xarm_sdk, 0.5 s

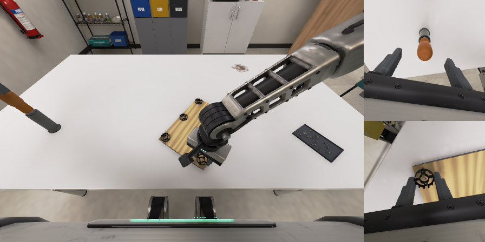R 271 -72 42, 0 0 -100, 59 81 0, 37. L 425 568 228, -1 0 -100, -39 -92 1, 86. Base. Head 0 52. Camera 115 0 450, 62 0 -79, 0 -100 0
right.set_servo_cartesian([270.6, -72.3, 42.0, 180.0, -0.1, 144.2])
right.set_gripper_position(289)
left.set_servo_cartesian([425.2, 568.4, 228.3, 179.6, 0.3, -23.2])
left.set_gripper_position(667)
base.move(0.0, 0.0, 0.0)
head.move(-0.1, 52.0)

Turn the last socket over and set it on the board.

right.set_servo_cartesian([270.7, -72.6, 26.6, 179.3, 0.0, 144.2])
right.set_gripper_position(211)
base.move(-0.2, 0.0, 0.0)
head.move(0.0, 51.9)
